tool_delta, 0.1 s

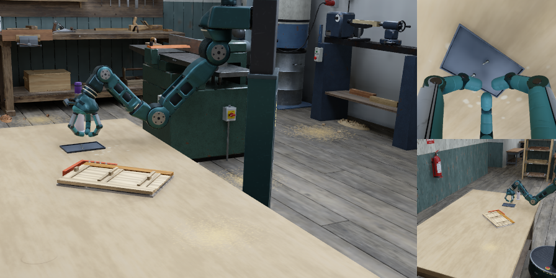R -445 546 2047, 0 100 0, 83 0 56, 19, tips 0 -17 136, 15 9 136, -16 9 137. Base. Camera 593, 1 26 97, 100 -3 0

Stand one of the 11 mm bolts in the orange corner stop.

R513492517t500499500i500500500m500501499
